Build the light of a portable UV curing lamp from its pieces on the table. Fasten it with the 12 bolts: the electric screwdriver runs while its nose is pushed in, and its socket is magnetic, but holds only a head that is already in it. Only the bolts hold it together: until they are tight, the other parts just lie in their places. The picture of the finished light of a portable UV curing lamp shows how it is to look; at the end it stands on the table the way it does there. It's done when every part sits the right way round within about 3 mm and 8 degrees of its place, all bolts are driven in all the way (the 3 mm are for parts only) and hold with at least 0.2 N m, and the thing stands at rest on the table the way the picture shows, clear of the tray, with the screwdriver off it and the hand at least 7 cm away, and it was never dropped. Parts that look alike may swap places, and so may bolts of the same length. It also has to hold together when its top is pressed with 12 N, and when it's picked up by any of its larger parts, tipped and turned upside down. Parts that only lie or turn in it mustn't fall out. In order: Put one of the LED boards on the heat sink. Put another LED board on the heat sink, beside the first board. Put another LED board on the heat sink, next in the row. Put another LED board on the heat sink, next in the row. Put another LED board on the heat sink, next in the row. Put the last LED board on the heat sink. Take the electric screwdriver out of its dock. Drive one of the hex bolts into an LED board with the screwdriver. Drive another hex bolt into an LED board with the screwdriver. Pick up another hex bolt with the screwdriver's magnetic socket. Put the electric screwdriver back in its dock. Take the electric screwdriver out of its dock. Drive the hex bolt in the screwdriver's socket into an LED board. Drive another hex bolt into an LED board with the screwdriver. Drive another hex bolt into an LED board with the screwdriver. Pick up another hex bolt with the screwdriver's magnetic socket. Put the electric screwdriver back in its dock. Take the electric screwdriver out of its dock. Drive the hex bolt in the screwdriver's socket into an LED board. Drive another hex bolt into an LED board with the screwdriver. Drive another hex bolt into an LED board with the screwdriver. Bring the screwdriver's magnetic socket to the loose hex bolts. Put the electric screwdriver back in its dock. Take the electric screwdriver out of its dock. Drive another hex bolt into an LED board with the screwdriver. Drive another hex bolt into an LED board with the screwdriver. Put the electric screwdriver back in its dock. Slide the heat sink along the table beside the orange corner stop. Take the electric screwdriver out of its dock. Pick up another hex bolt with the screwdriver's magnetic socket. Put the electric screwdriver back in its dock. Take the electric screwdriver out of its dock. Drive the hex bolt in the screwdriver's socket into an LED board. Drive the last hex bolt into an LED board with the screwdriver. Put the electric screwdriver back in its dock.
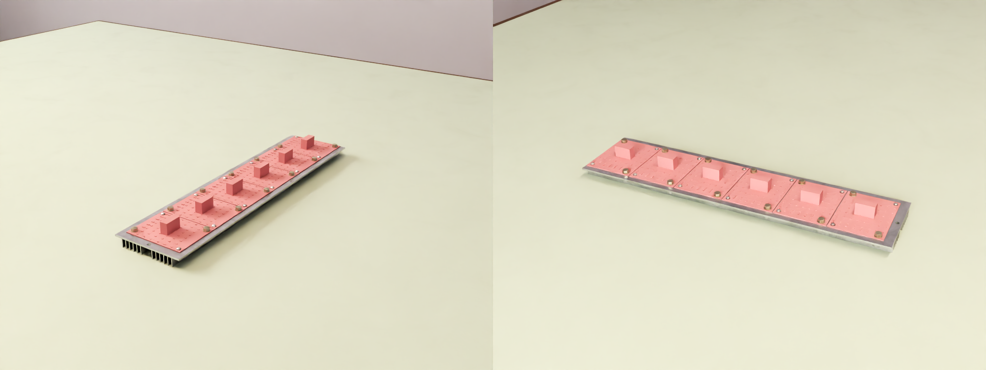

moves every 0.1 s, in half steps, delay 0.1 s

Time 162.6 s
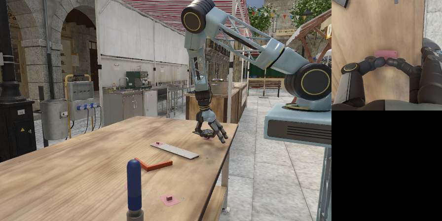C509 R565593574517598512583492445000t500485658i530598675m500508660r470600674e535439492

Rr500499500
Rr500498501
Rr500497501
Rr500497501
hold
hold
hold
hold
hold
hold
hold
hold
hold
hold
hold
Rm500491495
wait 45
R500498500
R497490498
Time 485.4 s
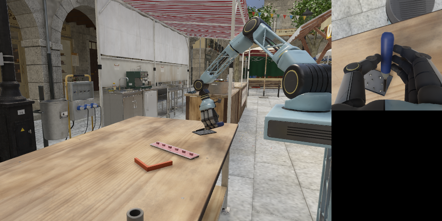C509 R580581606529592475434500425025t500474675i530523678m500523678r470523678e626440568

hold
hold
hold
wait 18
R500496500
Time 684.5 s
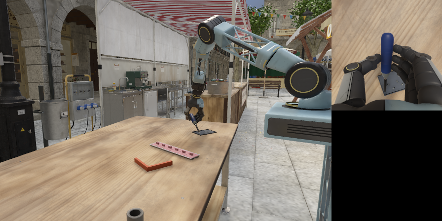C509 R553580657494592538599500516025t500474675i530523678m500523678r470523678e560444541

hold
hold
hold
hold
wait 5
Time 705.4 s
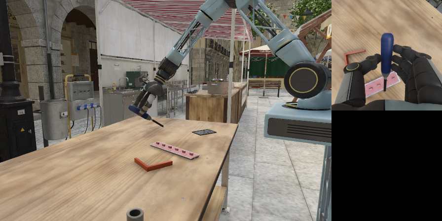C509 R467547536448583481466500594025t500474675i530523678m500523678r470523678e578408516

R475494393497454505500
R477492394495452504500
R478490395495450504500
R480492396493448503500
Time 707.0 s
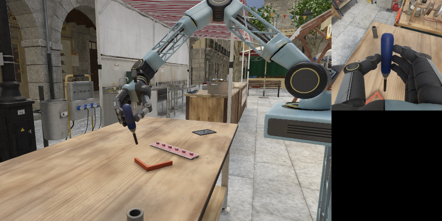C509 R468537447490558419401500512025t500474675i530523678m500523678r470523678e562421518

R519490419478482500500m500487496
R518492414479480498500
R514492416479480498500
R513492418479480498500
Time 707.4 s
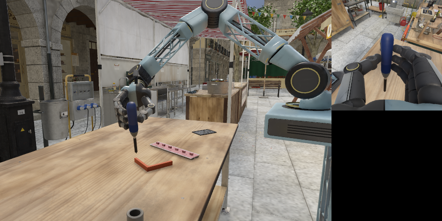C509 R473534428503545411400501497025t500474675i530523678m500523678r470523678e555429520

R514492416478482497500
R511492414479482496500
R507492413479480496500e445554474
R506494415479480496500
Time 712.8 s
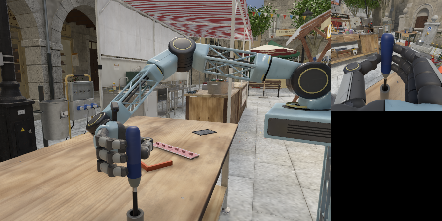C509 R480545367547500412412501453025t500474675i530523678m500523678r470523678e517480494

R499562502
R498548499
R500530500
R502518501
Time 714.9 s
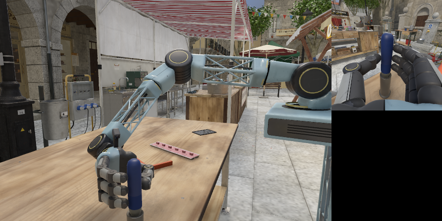C509 R480562367547500412412501453029t500472675i530525678m500525678r470525678e515491491

Rt500492500i500508500m500508500r500508500
Rt500491500i500507500m500507500
Rt500495500r500505500
Rt500499500
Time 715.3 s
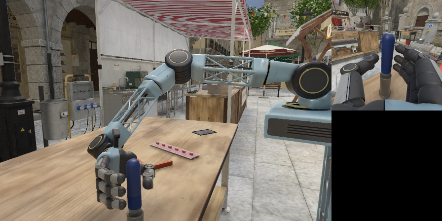C509 R481562367547500412412501453043t500465676i530531678m500532678r470532678e515491491

hold
hold
hold
hold
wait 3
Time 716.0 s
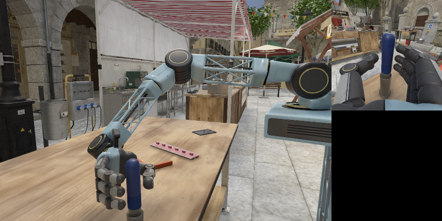C509 R481562367547500412412501453044t500465676i530532678m500532678r470532678e515491491

hold
hold
hold
hold
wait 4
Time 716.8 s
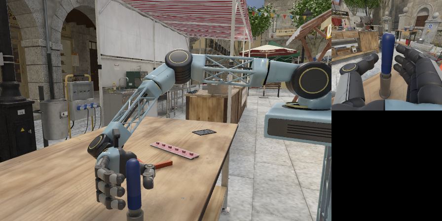C509 R480562367547500412412501453044t500465676i530532678m500532678r470532678e515491491

hold
hold
hold
hold
hold
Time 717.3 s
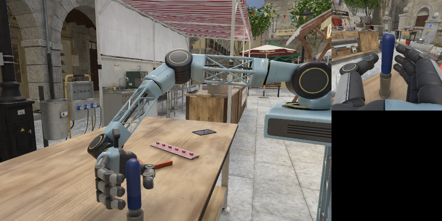C509 R481562367547500412412501453044t500465676i530532678m500532678r470532678e515491491

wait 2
R500500500
R498502499
R498502499499500502500
R499502497
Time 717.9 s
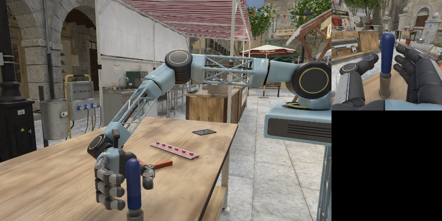C509 R480562367547500412412501453044t500465676i530532678m500532678r470532678e515492491

hold
hold
hold
hold
hold
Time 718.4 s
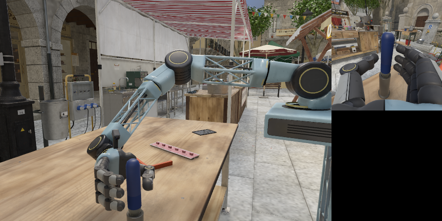C509 R480562366547500412412500453044t500465676i530532678m500532678r470532678e515492491

hold
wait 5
Rt500502500i500497500m500497500r500497500
Rt500506500i500493500m500494500r500494500
Rt500509500i500490500m500491500r500490500
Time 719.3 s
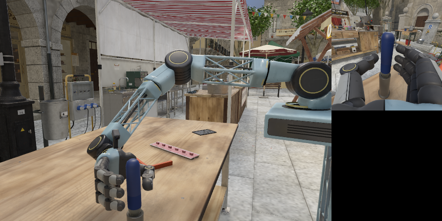C509 R480562366547500412412500453042t500466676i530531678m500531678r470531678e515492491

Rt500511500i500489500m500489500r500489500
Rt500510500i500495500m500494500r500495500
Rt500499500i500500499m500499500r500499500
Rt500508497i500495498m500497499r500496499
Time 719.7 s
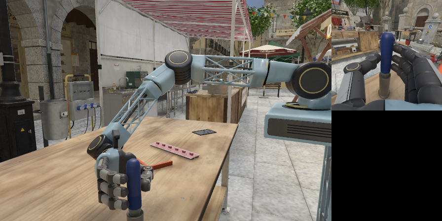C509 R480562366547500412412500453028t500473677i530524679m500524678r470523678e515492491

Rt500518492i500489496m500491496r500490496
Rt500527488i500484495m500486495r500486495
Rt500526489i500485495
hold
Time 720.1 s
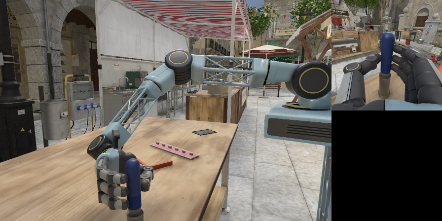C509 R480562366547500412412500453026t500474675i530523678m500523678r470522678e515492491

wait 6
Rr500486495
hold
hold
R502498501
R502494501
R500480500
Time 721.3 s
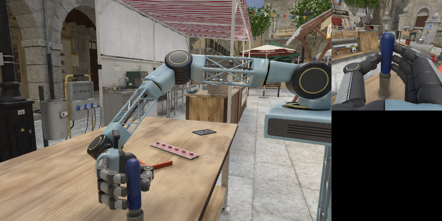C509 R480562366547500412412500453025t500474675i530523678m500523678r470522678e515492491

R498460499
R499440497
R502428497
R503420499
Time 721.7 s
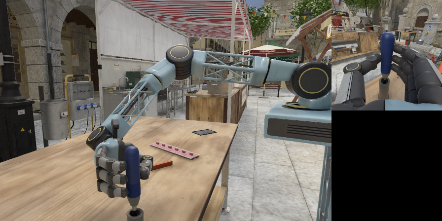C509 R480553366547500412412500453025t500474675i530523678m500523678r470522678e516487492

R503420502e514438504
R502426501
R502438497
R500456500
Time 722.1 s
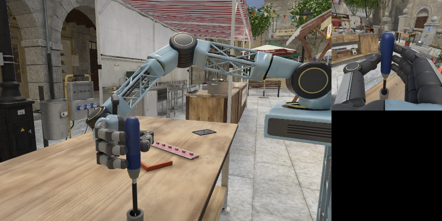C509 R481537366547500412412500453025t500474675i530523678m500523678r470522678e519474493

R499476502
R499492502
hold
hold
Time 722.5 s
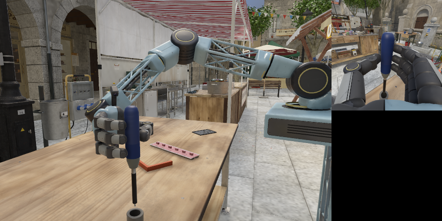C509 R480532366547500412412500453025t500474675i530523678m500523678r470522678e520470494

R502498501
hold
hold
hold
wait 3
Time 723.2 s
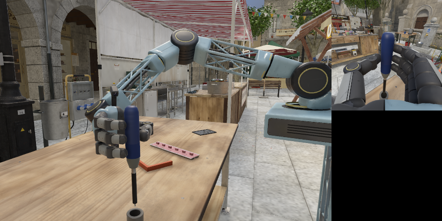C509 R480532366547500412412500453025t500474675i530523678m500523678r470522678e520471494

hold
hold
hold
hold
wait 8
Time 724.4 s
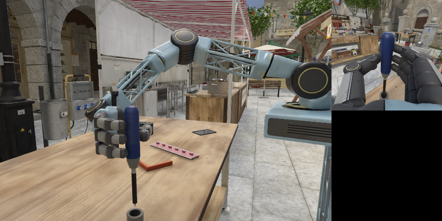C509 R480532366547500412412500453025t500474675i530523678m500523678r470522678e520471494

Rt500524490
hold
hold
hold
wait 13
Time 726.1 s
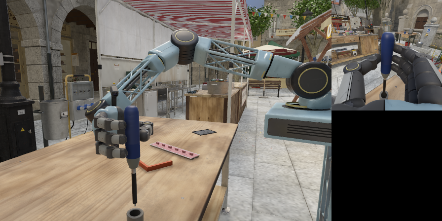C509 R480532366547500412412500453025t500474675i530523678m500523678r470522678e520471494

hold
hold
hold
hold
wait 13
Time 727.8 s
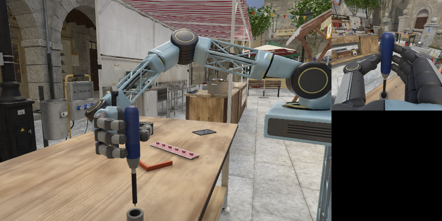C509 R480532366547500412412500453025t500474675i530523678m500523678r470522678e520471494

hold
hold
hold
hold
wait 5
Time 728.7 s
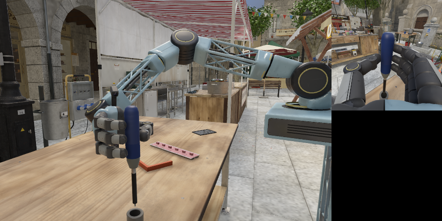C509 R480532366547500412412500453025t500474675i530523678m500523678r470522678e520471494

Rt500524491r500485495
hold
hold
hold
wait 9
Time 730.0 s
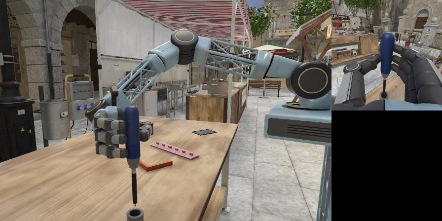C509 R480532366547500412412500453026t500474675i530523678m500523678r470522678e520471494

hold
hold
Ri500486496
hold
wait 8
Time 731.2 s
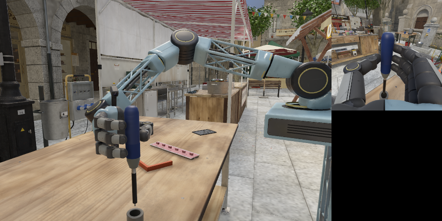C509 R480532366547500412412500453026t500474675i530523678m500523678r470522678e520471494

hold
hold
hold
hold
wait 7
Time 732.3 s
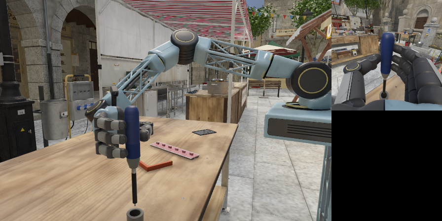C509 R480532366547500412412500453026t500474675i530523678m500523678r470522678e520471494

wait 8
Rr500485494
hold
hold
Rr500486495
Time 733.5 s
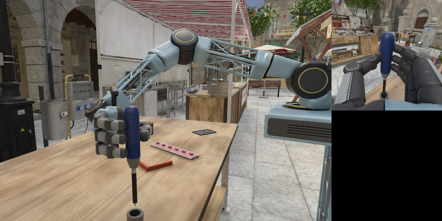C509 R480532366547500412412500453026t500474675i530523678m500522678r470522677e520471494

hold
hold
hold
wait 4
R502498504
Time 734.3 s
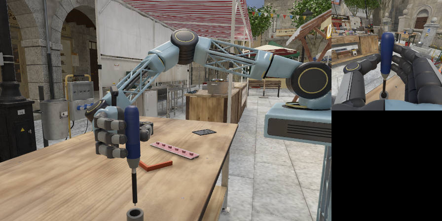C509 R480532366547500412412500453026t500474675i530523678m500522678r470522677e520471494

R503500507
R506502523500502500500
R509504544500506500500
R512504573500510500500
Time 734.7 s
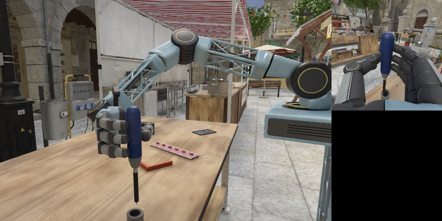C509 R481533369546500411411501454026t500474675i530523678m500522678r470522677e520470496

R513504593500512500500
R515508605500516500500
R516510611500518500500
R517514612500520500500
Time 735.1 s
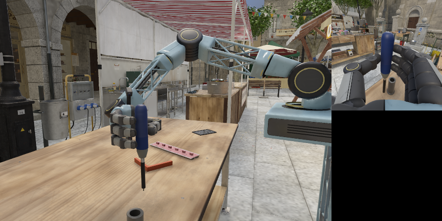C509 R484535389535500406406500465025t500474675i530523678m500522678r470522677e528466512

R516518611499520502500i500486495
R517520609499520502500e560488580
R518516607500520500500
R521514607500520500500
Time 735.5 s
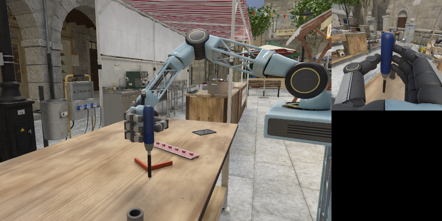C509 R487539413520500402402500480025t500474675i530523678m500522678r470522677e541463532

R521516610500520500500
R521516614500522500500
R520516616500522500500e572492562
R518516615498520499500
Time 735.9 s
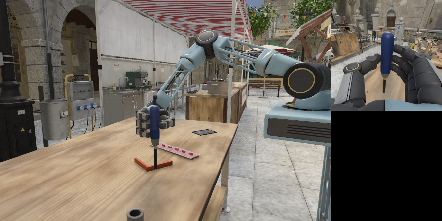C509 R491542437503500400400500497025t500474675i530523678m500522678r470522677e556461548

R517516609498520499500
R518512607500520500500
R517508609500520500500
R514506610500520500500e568492538
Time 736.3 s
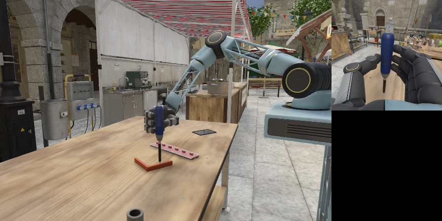C509 R494546461487500401401500513025t500474675i530523678m500522678r470522677e572460560

R513506611500522500500
R515506613500522500500
R518506615499520502500
R519506613499520502500e563498525
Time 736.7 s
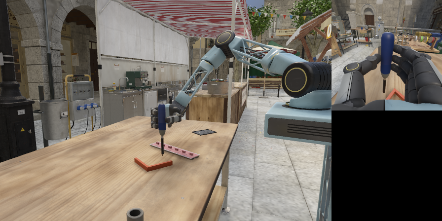C509 R497547486471500404404500529025t500474675i530523678m500522678r470522677e588459568

R520508611500522500500
R518510610500522500500
R521510610500522500500
R522512605500520500500
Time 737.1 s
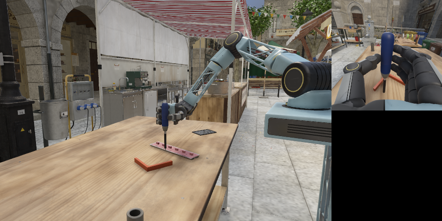C509 R501549510456499410410499544025t500474675i530523678m500522678r470522677e601459573

R519510599500518500500
R516518582499514502500
R513528564499510502500
R509530544500508500500
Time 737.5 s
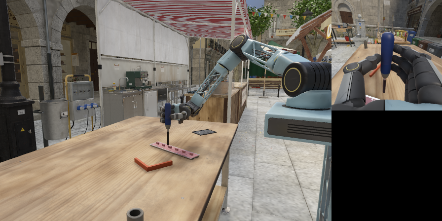C509 R504553530446499416416499554025t500474675i530523678m500522678r470522677e612462577

R503524528
R501516513
R500508507
R502500504
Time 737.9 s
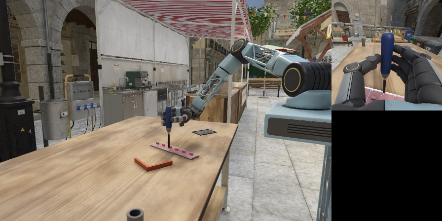C509 R505558536444499417417499556025t500474675i530523678m500522678r470522677e614467579

hold
R501498498m500487495
hold
hold
hold
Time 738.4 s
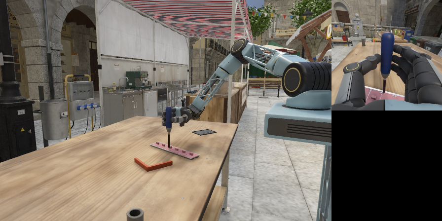C509 R505558536444499417417499556025t500474675i530523678m500522677r470522677e614467579

hold
hold
hold
hold
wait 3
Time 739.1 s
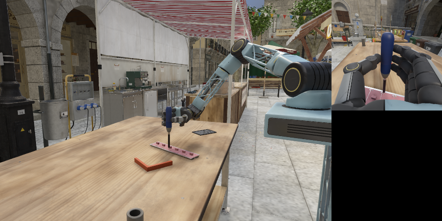C509 R505558536444499417417499556025t500474675i530523678m500522677r470522677e614467579

hold
hold
hold
hold
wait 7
